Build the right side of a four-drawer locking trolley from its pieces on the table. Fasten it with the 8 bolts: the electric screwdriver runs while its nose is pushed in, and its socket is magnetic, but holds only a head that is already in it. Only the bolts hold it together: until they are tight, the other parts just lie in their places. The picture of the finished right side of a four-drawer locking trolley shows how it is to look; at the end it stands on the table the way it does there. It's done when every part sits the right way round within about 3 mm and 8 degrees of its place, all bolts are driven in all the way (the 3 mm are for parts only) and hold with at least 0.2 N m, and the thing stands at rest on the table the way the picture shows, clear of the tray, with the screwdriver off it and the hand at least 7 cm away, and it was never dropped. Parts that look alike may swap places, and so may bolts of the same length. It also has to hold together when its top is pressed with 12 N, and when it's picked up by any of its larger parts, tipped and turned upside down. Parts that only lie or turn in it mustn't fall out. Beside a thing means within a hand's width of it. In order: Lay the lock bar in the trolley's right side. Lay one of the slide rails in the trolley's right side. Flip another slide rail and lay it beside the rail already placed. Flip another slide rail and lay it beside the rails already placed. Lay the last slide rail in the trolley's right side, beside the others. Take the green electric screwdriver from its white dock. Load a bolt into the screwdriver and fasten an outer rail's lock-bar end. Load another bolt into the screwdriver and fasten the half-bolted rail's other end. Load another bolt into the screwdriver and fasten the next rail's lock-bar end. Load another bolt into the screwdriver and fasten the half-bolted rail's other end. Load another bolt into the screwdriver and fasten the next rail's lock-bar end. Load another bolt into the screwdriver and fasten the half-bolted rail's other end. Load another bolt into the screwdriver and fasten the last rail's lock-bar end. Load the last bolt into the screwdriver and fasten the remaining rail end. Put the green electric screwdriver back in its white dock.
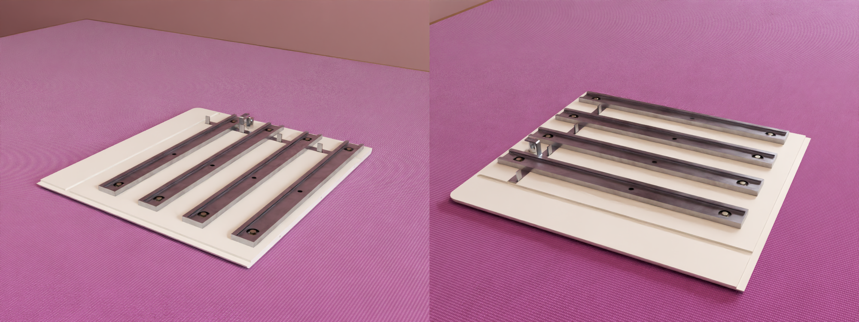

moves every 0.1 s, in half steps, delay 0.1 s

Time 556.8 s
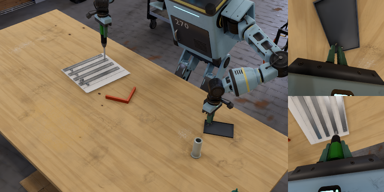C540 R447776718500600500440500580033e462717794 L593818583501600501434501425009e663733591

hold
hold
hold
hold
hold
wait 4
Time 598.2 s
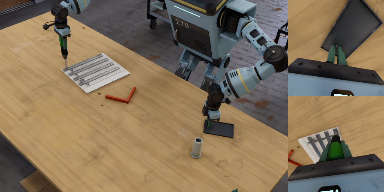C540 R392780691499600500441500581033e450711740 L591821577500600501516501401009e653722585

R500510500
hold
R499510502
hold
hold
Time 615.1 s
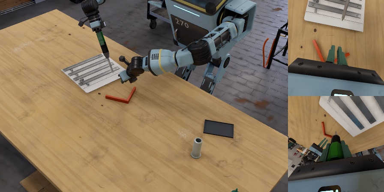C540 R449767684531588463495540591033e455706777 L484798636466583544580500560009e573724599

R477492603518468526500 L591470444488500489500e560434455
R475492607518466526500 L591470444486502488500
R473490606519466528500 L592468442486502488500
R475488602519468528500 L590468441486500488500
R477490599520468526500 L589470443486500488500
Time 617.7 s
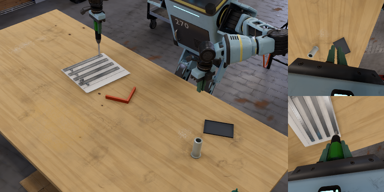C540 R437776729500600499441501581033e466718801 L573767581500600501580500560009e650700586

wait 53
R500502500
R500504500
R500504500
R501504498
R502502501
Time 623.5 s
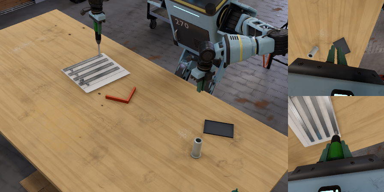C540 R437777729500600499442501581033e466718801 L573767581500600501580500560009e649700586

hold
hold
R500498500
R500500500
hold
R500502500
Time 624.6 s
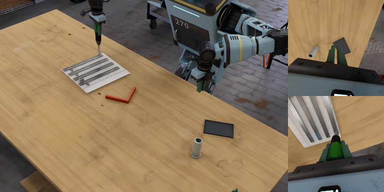C540 R438778729500600499441501581033e466718801 L573767581500600501580500560009e649700586

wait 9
R502500501
R502502501
R502506501
R502508501
R501510503
hold
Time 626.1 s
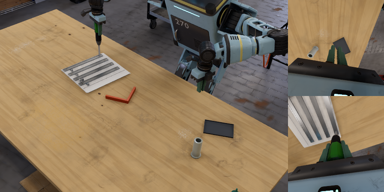C540 R438779729500600499442500581033e467719801 L573767581500600501580500560009e649700586

R501508503
R501508503
R499508502
hold
R500508500
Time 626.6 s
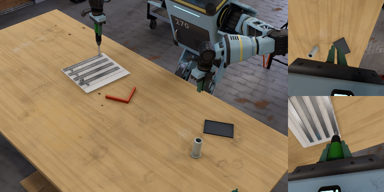C540 R438779729500600499441501581033e467719801 L573767581500600501580500560009e649700586

hold
hold
hold
R499508502
hold
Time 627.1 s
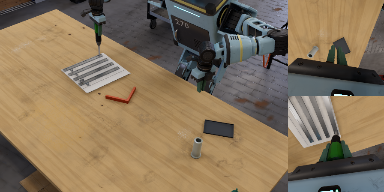C540 R438779729500600499441501581033e466719801 L573767581500600501580500560009e649700586

hold
R502508501
R502510501
hold
hold
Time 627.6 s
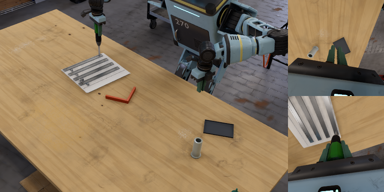C540 R438780729500600499441501581033e467719801 L573767581500600501580500560009e649700586

hold
hold
hold
hold
R499510502
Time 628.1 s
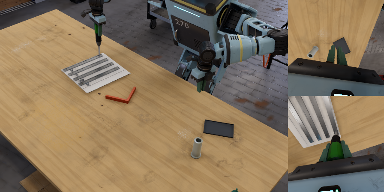C540 R438780729500600499441501581033e467719801 L573767581500600501580500560009e649700586

hold
hold
R500510500
hold
hold
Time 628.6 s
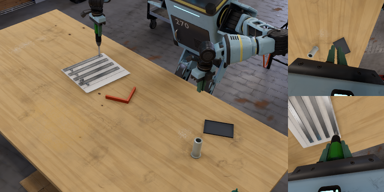C540 R438780729500600499441501581033e466719801 L573767581500600501580500560009e649700586

hold
R501510503
hold
hold
hold
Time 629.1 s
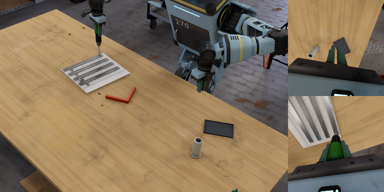C540 R438780729500600499441501581033e466719801 L573767581500600501580500560009e649700586

hold
hold
hold
hold
hold
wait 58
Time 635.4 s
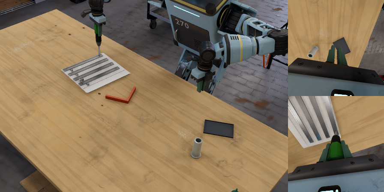C540 R438780729500600499441501581033e466719801 L573767581500600501580500560009e649700586

hold
hold
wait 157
R500506500
R500500500
R500496500
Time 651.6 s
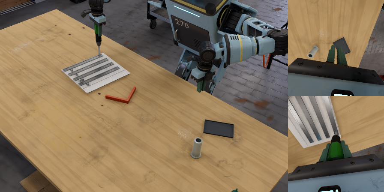C540 R438780729500600499441500581033e466719801 L573767581500600501580500560009e649700586

R500492500
R500492500
R500488500
R500482500
R500478500
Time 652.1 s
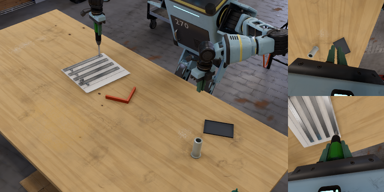C540 R438777729500600499441501581033e467719801 L573767581500600501580500560009e650700586

R500466500
R502450501
R502444501
R502450501
R500464500
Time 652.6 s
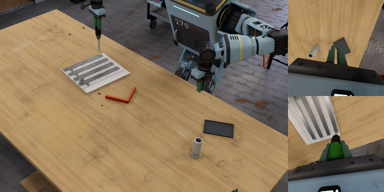C540 R438766730500600499441501581033e467718801 L573767581500600501580500560009e650700586

R498478499
hold
R500496500
hold
hold
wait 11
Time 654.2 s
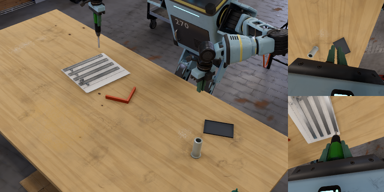C540 R438763729500600499441501581033e466717801 L573767581500600501580500560009e649700586

hold
B500501500
B501504500
B503508500
B504512500
B505515500
B505519500
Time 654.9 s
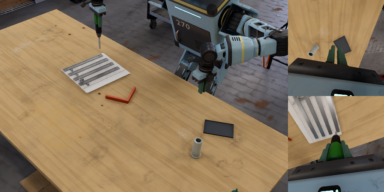C540 R440763725500600499441501581033e469717796 L575767577500600501580500560009e652700582

B506522500
B507525500
B509528500
B510530500
B510532500
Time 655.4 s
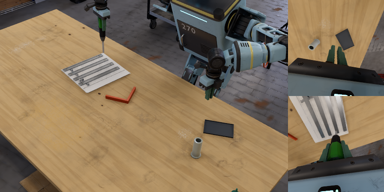C540 R447763713500600499441501581033e476717784 L583767564500600501580500560009e659700569

B510534500
B510536500
B511538500
B512538500
B512539500
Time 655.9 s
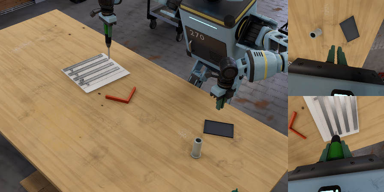C540 R458763695500600499441501581033e487717766 L593767547500600501580500560009e670700552

B512539500
B512539500
B511538500
B511537500
B511536500
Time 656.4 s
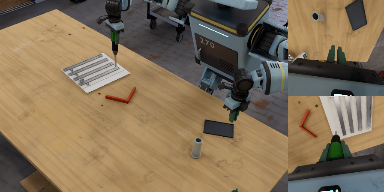C540 R469763676500600499441501581033e497717747 L604767528500600501580500560009e680700533

B511535500
B510533500
B509531500
B508528500
B508525500
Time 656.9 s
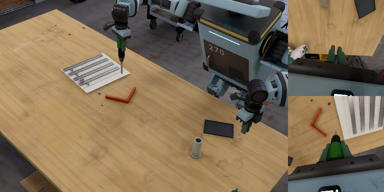C540 R478763660500600499441501581033e507717732 L613767512500600501580500560009e690700517

B507522500
B506519500
B504516500
B503512500
B502508500
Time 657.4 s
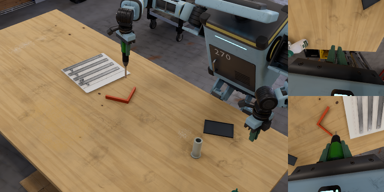C540 R483763652500600499441501581033e512717723 L619767503500600501580500560009e695700509

B502504500
hold
hold
hold
hold
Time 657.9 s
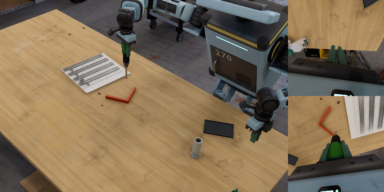C540 R483763651500600499441501581033e512717722 L619767503500600501580500560009e695700508

hold
hold
hold
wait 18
R506496494
R513494484
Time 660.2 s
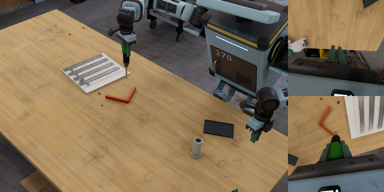C540 R484763650500600499442501581033e512717722 L619767503500600501580500560009e695700507

R523492465
R534492448
R547488432
R555486423
R561486415
